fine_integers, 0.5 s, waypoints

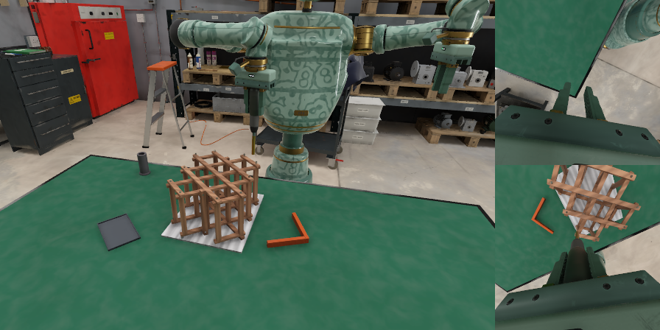R 457 -207 369, -2 1 -100, -48 -88 0, 34. L 465 335 446, 0 0 -100, -100 5 0, 26. Base. Camera 1309 -237 628, -88 1 -47, 0 100 2
45726,-20741,36901,-30385,7721,320,3406,46490,33542,44640,-21673,22694,0,2634,0,0,0

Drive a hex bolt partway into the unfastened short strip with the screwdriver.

45211,-20437,34906,-30387,7719,324,2442,46498,33542,44633,-21672,22692,-4,2634,-4,2,-1
